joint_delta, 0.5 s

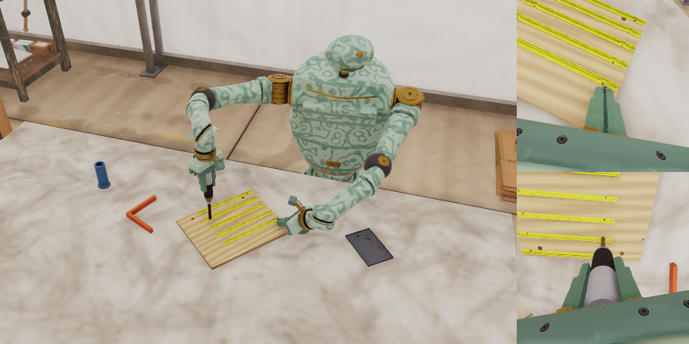R joints 116 55 -90 79 -129 123 -81, 593 -388 166, 0 0 -100, 89 -46 0, 30. L joints 87 -10 -70 28 143 -95 118, 570 -140 26, -38 -70 -60, -87 48 -1, 2. Torso joints 177. Base. Camera 1832 58 1240, -77 -17 -61, -22 98 0

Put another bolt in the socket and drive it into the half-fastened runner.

R542489485483496540472490 L498500498501495503499498 B500500500
